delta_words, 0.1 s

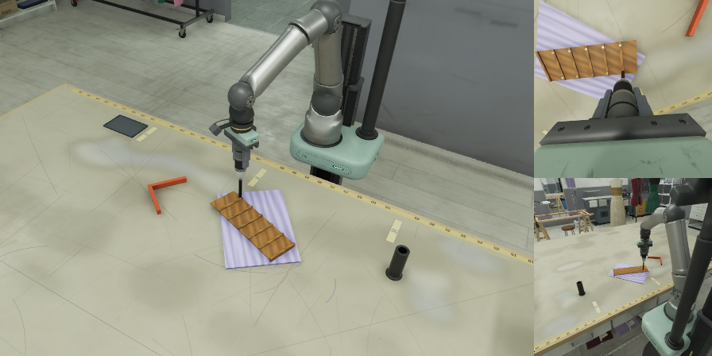R -36 849 1084, 0 100 1, -64 0 77, 36. Base. Camera 1030, 3 65 76, 100 -5 0

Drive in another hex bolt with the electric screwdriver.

R down 2 close 36
